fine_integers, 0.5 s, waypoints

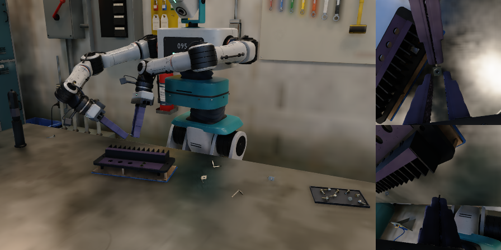R 439 -68 93, -56 48 -68, -47 -85 -21, 1. L 400 -45 90, 36 4 -93, -47 -85 -22, 20. Base. Camera 1260 807 495, -78 -55 -29, -57 82 0
43887,-6781,9334,-25120,5274,9909,115,39992,-4458,9041,-28562,7875,-5171,1957,0,0,0

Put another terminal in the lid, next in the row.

43885,-6779,9336,-25120,5273,9908,1515,39995,-4458,9050,-28615,7839,-5180,0,-57,0,-4
